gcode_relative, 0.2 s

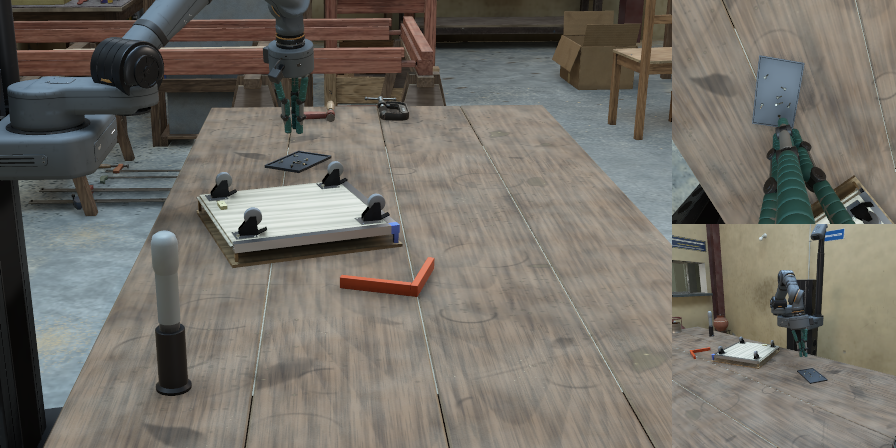R 512 399 103, 2 20 -98, 94 34 9, 15. Base. Camera 570 -1854 649, 2 94 -33, 100 -2 -1

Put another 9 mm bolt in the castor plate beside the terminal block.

G91 G1 X-6.9 Y-2.9 Z-26.1 A-2.2 B0.1 C-0.4 S14.6
